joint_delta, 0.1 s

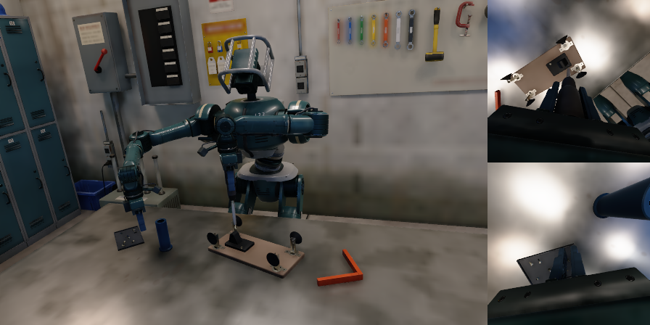R joints 83 46 -92 77 -90 79 -103, 548 -288 60, 3 7 -100, 73 68 7, 10. L joints 102 22 -89 86 -79 95 4, 486 65 225, 1 -2 -100, -87 -50 1, 36. Torso joints 319. Base. Camera 1493 541 677, -87 -36 -32, -35 93 -10

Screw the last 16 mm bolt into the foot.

R494462491388491511271501 L481502488511482483510464
